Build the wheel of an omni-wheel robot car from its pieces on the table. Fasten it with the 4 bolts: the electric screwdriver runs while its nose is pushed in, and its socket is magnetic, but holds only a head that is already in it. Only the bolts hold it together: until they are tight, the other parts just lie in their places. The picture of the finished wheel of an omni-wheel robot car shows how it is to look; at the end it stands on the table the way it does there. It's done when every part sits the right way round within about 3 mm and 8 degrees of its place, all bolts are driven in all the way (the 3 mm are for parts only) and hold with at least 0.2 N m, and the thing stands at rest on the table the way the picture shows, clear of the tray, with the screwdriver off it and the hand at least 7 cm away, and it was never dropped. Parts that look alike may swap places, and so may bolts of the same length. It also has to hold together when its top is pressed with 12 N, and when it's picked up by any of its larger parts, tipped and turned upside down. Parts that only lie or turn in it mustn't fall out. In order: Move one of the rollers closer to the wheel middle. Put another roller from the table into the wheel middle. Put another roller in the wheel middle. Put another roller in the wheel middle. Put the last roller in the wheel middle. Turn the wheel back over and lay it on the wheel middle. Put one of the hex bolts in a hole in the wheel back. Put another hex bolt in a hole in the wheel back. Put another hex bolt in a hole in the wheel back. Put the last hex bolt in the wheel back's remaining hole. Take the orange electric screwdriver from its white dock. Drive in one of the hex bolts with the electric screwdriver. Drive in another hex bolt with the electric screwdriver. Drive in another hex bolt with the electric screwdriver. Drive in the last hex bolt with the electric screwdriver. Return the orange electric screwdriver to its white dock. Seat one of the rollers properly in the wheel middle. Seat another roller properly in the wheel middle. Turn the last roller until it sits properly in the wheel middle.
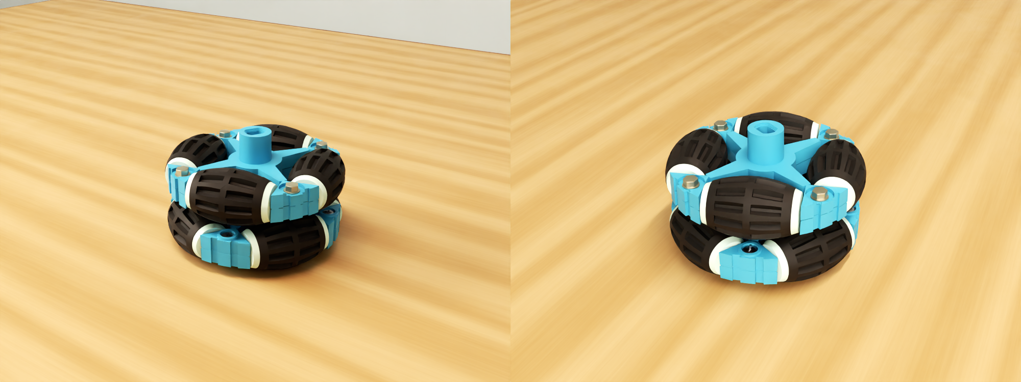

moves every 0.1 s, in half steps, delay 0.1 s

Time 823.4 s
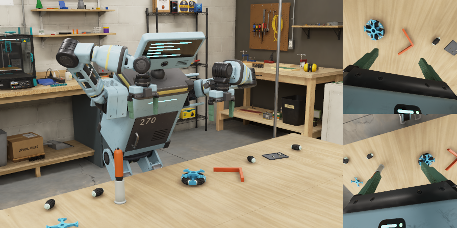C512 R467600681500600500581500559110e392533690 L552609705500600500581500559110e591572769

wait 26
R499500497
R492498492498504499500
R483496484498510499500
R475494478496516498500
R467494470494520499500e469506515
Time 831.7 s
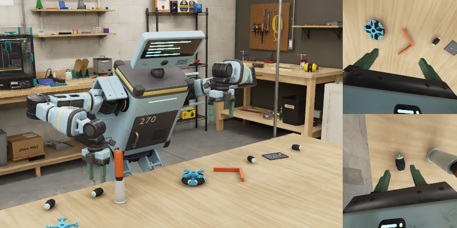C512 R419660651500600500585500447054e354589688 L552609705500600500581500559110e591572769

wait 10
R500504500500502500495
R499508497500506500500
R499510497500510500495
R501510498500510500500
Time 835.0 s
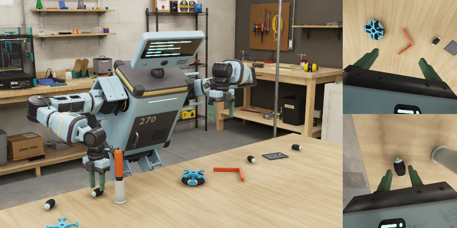C512 R419669651500600500581500441044e355591687 L552609705500600500581500559110e591572769

R500512500
R500512500
R500510500
R500510500
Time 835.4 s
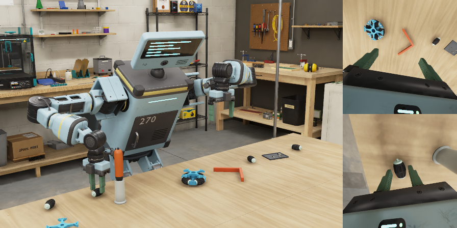C512 R419671651500600500581500441044e356592686 L552609705500600500581500559110e591572769

R500510500
R500508500
hold
R502502501
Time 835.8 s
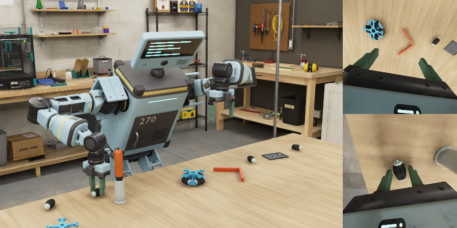C512 R419673651500600500581500441044e356593686 L552609705500600500581500559110e591572769

hold
hold
hold
R498500499500498500460
R498500499500498500460
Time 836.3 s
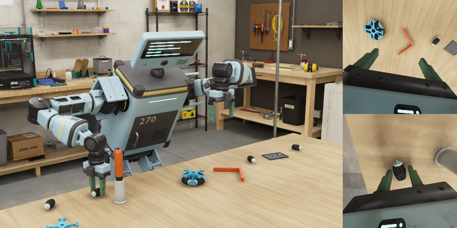C512 R419674651500600500581500441044e356593686 L552609705500600500581500559110e591572769

R500500500500500500460
R500500500500500500468
hold
hold
hold
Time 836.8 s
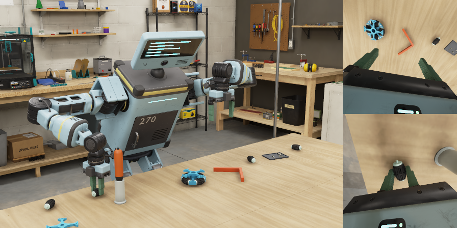C512 R419674651500600500581500441032e356593686 L552609705500600500581500559110e591572769

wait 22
R500498500
R500484500
R500466500
R499446502500502500500
R500432500
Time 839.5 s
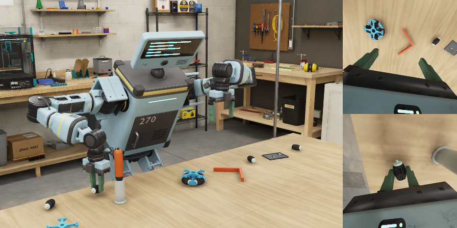C512 R419669651500600499581500441032e355591686 L552609705500600500581500559110e591572769

R500420500500506500500
R500410500502512501500
R503404499502516501500e495496507
R508402501501516498500
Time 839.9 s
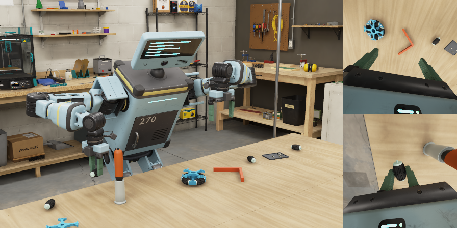C512 R419650651500600500577500436032e354587689 L552609705500600500581500559110e591572769

R525408509500518500500
R543420517500520500500
R564446524502522501500
R581470529502522501500e564548430
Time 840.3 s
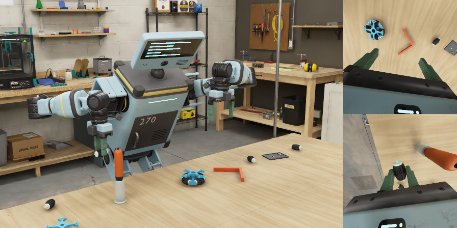C512 R426631654500600499567499426032e356590686 L552609705500600500581500559110e591572769

R591494531500522500500
R593514532500522500500e581546435
R585540531500522500500
R574554526500522500500e559536465
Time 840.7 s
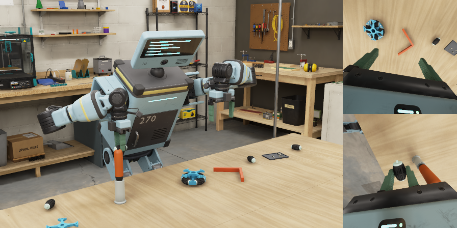C512 R445631661500600500553500415032e372601671 L552609705500600501581499559110e592572769

R556574522501522498500e537524481
R541588516501520498500
R530590511499518497500
R525590509498518499500
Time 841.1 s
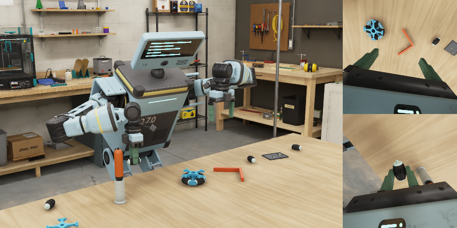C512 R457648665500600500539500408032e382608666 L552609705500600500581500559110e591572769

R521584507500514500500
R518572508500512500500
R515558506500510500500
R511544505
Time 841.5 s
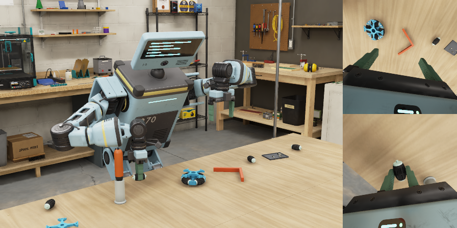C512 R462665667499600500529500404032e385617666 L552609705500600500581500559110e591572769

R505526502500502500500
hold
hold
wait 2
R500500500
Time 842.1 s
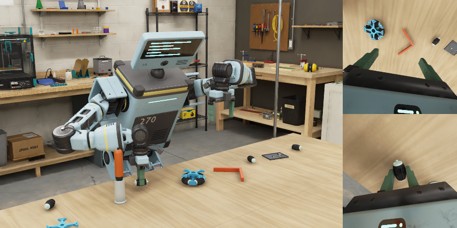C512 R463670668499600500527500404032e386620666 L552609705500600500581500559110e591572769

R500504500
R500510500
R500510500
R502508501
R502508501
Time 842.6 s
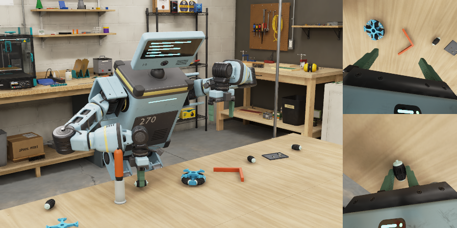C512 R463672668499600500527500404032e386620667 L552609705500600500581500559110e591572769

R500508500
R500506500
R500504500
R500504500
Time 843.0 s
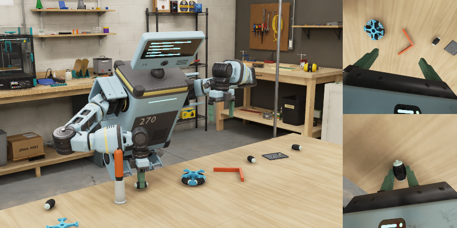C512 R463673668499600500527500404032e386621667 L552609705500600500581500559110e591572769

hold
R499502502
R500500500
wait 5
R500500500500500500515
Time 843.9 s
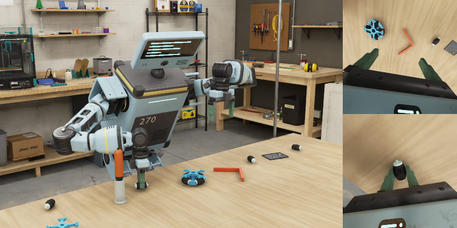C512 R463674668499600500527500404032e386621667 L552609705500600500581500559110e591572769

R500500500500500500512
hold
hold
hold
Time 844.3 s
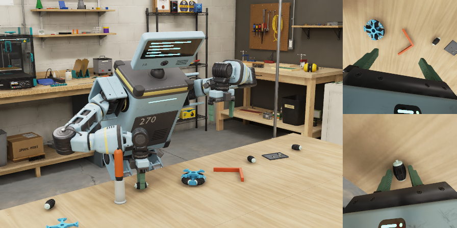C512 R463674668499600500527500404044e386621667 L552609705500600500581500559110e591572769

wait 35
R499496502
R499482502
R502462501499502497500
R502444501502512496500
R500432500505524493504
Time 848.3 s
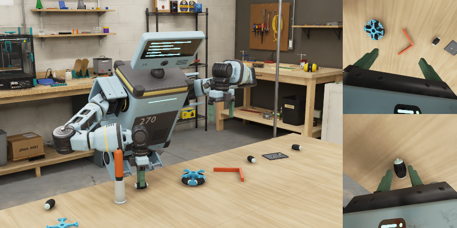C512 R463669668500600499526499404044e386620667 L552609705500600500581500559110e591572769

R502420501507534490500
R502410501509542489500
R502406501512548488500
R499406497515554487500
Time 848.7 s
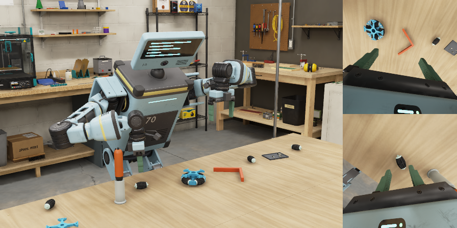C512 R463652668508600503502503400048e384614666 L552609705500600500581500559110e591572769

R485410489516556488500
R467418481520558489500
R451440472523558488500
R441462465525558489500
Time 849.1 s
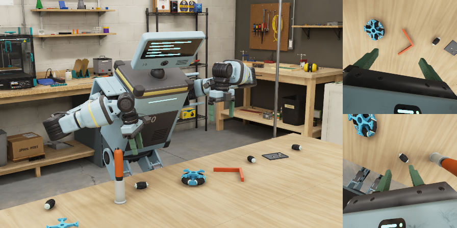C512 R460632666520598510461517410048e377605668 L552609705500600500581500559110e591572769

R434480462526556490500
R432492461527556492504
R432498461529554493500
R433498459531554494500
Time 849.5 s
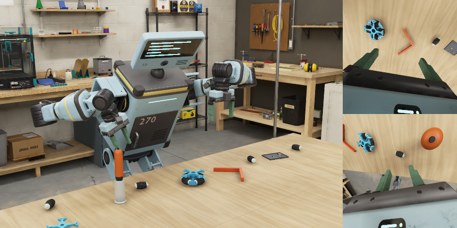C512 R446626658533593517429536440051e361595680 L552609705500600500581500559110e591572769

R433498459533554495500
R432500461535552496500e478474536
R430504460537550496500
R432508461538548497500
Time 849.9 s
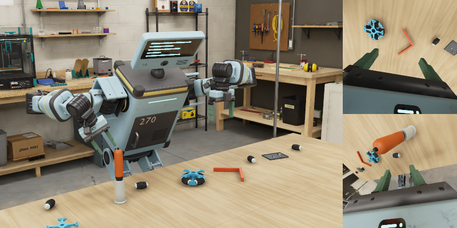C512 R432626649546586524415550485052e353585691 L552609705500600500581500559110e591572769

R434520462540548498500
R439534464542548499500
R444550469546546500500
R451564472545542502504
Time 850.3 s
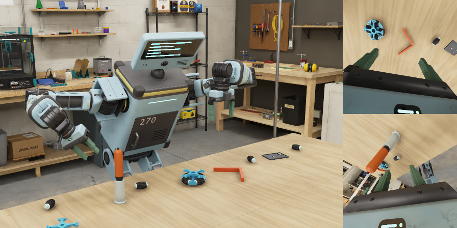C512 R417630640558576530419548533052e352583693 L552609705500600500581500559110e591572769

R459574473545540502500
R465580476545538502500
R467582481545534502500
R469580482540530502500
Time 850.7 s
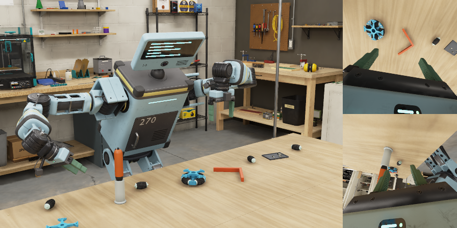C512 R408645634567565536435529570056e355590688 L552609705500600500581500559110e591572769

R472572485533524504500
R475562487527520503500
R481548489521514503503
R488536493514508502500
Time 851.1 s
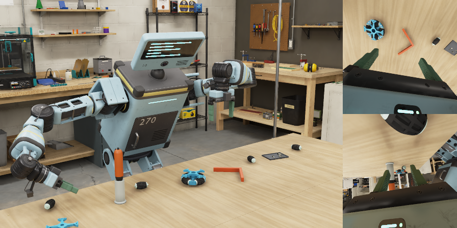C512 R401661630573557538450506586056e360602681 L552609705500600500581500559110e591572769

R493520495508504501497
hold
hold
hold
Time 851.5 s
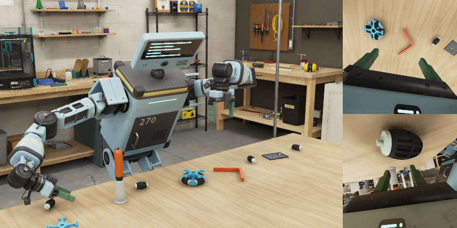C512 R399666629574554539454499589054e363607679 L552609705500600500581500559110e591572769

hold
hold
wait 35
R497498501495498502500
R493492501487490505500
